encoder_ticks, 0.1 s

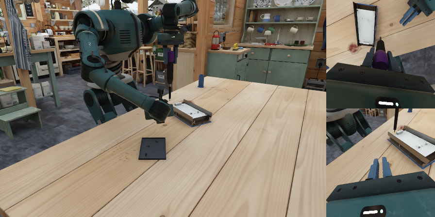R joints 60 37 -81 49 -44 101 -128, 435 -207 80, -55 73 -40, 77 63 11, 11. L joints 111 2 -100 86 -68 83 47, 409 -72 281, 0 0 -100, -55 -84 0, 35. Torso joints 396. Base. Camera 939 -918 436, -52 77 -36, 83 56 0
2730,2467,1124,2601,1549,3198,587,11,3310,2071,910,3024,1272,2991,2588,35,396,0,0,2048

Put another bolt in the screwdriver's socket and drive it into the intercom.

2778,2465,1096,2615,1443,3189,493,11,3313,2169,893,3127,1256,2973,2526,0,397,0,0,2048
